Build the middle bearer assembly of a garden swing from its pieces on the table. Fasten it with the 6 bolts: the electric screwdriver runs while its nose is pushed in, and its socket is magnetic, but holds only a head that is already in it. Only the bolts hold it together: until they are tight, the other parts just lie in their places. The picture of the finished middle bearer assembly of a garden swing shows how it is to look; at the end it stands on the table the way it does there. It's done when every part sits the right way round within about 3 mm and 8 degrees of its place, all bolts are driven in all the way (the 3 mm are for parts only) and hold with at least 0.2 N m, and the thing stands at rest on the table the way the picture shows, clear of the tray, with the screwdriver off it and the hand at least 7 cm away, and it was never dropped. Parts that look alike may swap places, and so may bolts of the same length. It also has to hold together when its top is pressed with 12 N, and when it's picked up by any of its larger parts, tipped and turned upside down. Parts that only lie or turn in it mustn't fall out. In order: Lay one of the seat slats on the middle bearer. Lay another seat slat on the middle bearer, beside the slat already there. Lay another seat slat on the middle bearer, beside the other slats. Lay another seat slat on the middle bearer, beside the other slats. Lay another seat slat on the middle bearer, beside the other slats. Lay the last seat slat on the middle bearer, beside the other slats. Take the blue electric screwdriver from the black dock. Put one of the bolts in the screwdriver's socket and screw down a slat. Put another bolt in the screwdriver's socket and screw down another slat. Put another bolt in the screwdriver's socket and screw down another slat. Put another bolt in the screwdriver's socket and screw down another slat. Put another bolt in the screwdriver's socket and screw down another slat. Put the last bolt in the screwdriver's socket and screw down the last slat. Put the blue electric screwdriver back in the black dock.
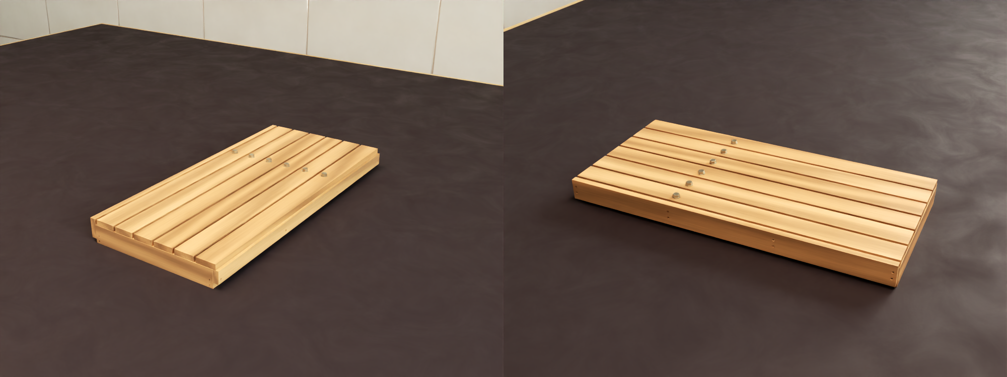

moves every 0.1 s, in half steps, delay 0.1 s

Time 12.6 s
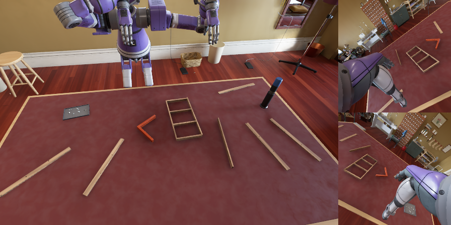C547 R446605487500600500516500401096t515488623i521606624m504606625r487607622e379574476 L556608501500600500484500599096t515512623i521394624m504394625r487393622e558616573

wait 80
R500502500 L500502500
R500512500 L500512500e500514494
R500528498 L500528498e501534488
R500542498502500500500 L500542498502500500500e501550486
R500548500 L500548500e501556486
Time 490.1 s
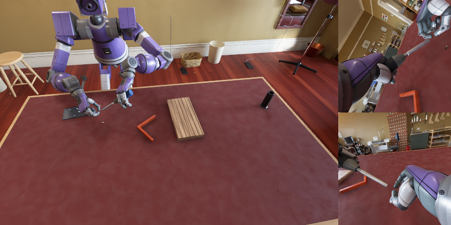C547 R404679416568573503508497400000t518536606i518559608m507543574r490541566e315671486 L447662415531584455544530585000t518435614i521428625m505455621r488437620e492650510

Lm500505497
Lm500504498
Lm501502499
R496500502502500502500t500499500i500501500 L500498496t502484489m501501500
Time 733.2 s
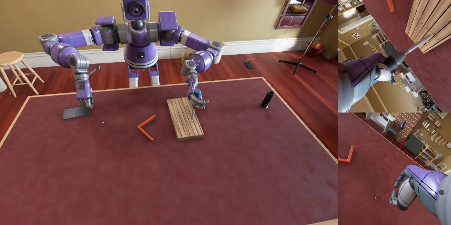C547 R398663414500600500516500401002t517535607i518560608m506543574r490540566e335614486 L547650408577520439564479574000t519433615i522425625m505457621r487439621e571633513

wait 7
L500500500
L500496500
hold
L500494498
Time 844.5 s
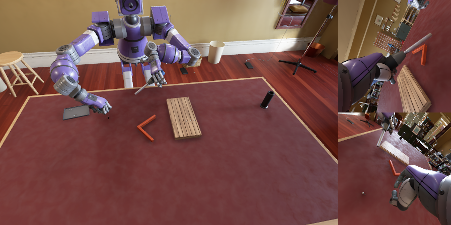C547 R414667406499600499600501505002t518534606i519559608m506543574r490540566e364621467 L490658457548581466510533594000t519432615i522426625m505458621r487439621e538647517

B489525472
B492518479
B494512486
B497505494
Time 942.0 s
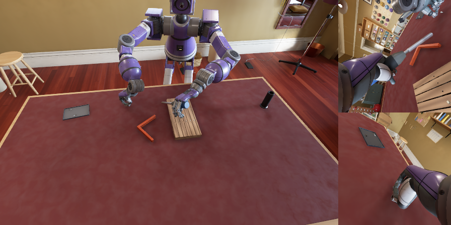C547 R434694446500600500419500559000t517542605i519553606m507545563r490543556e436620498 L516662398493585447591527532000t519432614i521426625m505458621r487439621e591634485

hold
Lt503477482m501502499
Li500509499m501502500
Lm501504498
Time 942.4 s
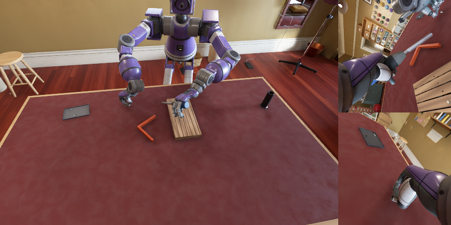C547 R434694446500600500419500559000t517542605i519553606m507545563r490543556e436620498 L516662398493585447591527532000t518433615i521427625m504457621r487439621e591634485

Lt503478483m501507496
Lm501508495
Lm501506497
Li499510499m501502500
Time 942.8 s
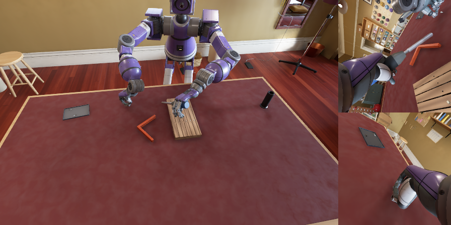C547 R434694446500600500419500559000t517542605i519553606m507545563r490543556e436620498 L516662398493585447591527532000t518432614i521426625m504458621r487439621e591634485

hold
Lm501504498
Lm500509495
Lm500509494
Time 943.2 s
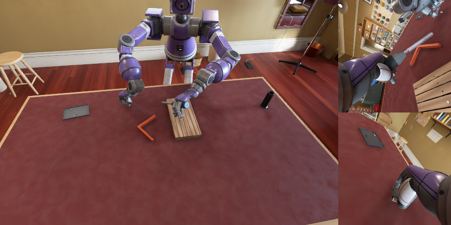C547 R434694446500600500419500559000t517542605i519553606m507545563r490543556e436620498 L516662398493585447591527532000t519432614i521426625m505456622r487439621e591634485

hold
Lm500506497
Li500511498m500503499
Lm500504499
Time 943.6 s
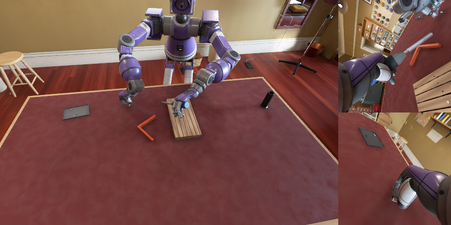C547 R434694446500600500419500559000t517542605i519553606m507545563r490543556e436620498 L516662398493585447591527532000t519432614i521426625m505458620r487439621e591634485

Lm500507496
Lm499509494
Li499510499m500509495
Lm500505498
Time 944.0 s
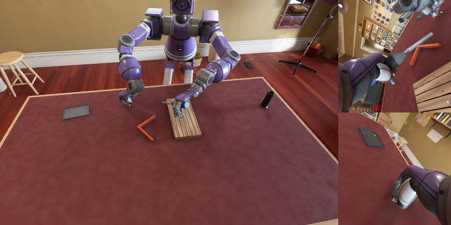C547 R434694446500600500419500559000t517542605i519553606m507545563r490543556e436620498 L516662398493585447591527532000t519432614i521426625m505458620r487439621e591634485

Lm500503499
hold
Lm500506497
Lm500508495
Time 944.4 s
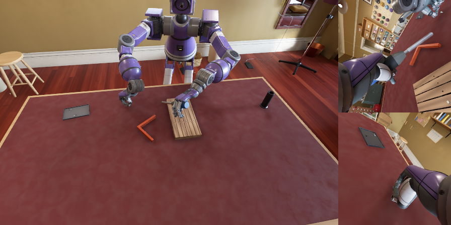C547 R434694446500600500419500559000t517542605i519553606m507545563r490543556e436620498 L516662398493585447591527532000t519432614i521426625m506457621r487439621e591634485

Lm500508496
Lt502478484m500505498
Li500511498m500503499
hold
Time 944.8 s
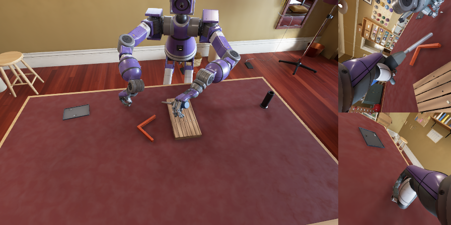C547 R434694446500600500419500559000t517542605i519553606m507545563r490543556e436620498 L516662398493585447591527532000t519433615i521426625m505458621r487439621e591634485

Rt501507496i501493497m500500501r500500501 L502496504t502477482m500508495
Rt503514491i503487492m500499502 L509490511500496500500i499509499m499510494
Rt504520485i504482487m500500501 L518482521500492500500m500508495
Rt504521485i504482487 L530470530500490502500t502478483i500510499m500504498
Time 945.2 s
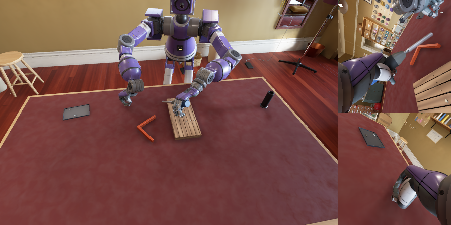C547 R434694446500600500419500559000t518542605i519553606m507545564r490543557e436620498 L518661400495585447591526533000t519432615i521426625m505459620r487439621e592633485

Rm500500499r500500499 L541460537500488502500m500503499
Ri504481486m500500499 L548454549502484500500
Rt504521484 L552450554502480500500m500506497
L554448554500480502500m500508495
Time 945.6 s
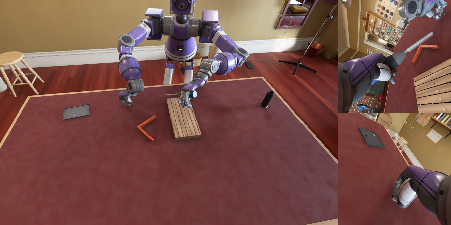C547 R434694446500600500419500559000t518543605i519553606m507545563r490543556e436620498 L527652409500584446586527543000t520432615i522426625m506457621r487439621e603632489

L554452552500482502500
Ri504480485 L547456545500484500500m500504498
Rt504521483 L539464535500486500500m500501500
L528474526500490500500m500503499
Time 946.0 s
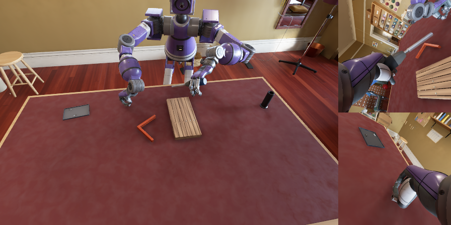C547 R434693446500600500419500559000t518543606i519552607m507545563r490543556e436620498 L538642419506583445580529553000t519432614i522426625m505458620r487439621e615629496

R500494500t504522483 L519484517m500505497
R500482502 L509492507502498500500m500505497
R502472504500494500500t504521484i504481486 Lm500507496
R506470504500482500500t502513490i502488491m500499503r500499503 Lm500506497
